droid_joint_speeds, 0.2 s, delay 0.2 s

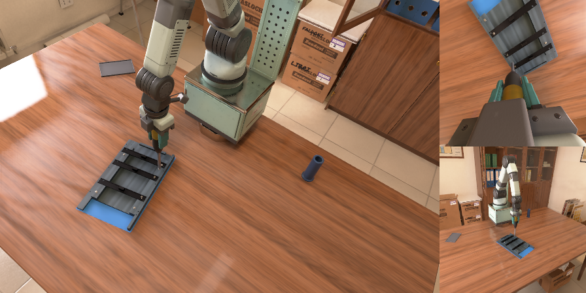R joints -1 24 -2 134 3 22 4, 338 -33 949, 0 0 -100, -13 -99 0, 37. Camera 781 397 1703, -56 -28 -78, -57 81 12

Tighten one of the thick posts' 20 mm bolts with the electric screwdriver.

[0.00, 0.05, 0.00, 0.00, 0.00, -0.05, 0.00, 1.00]
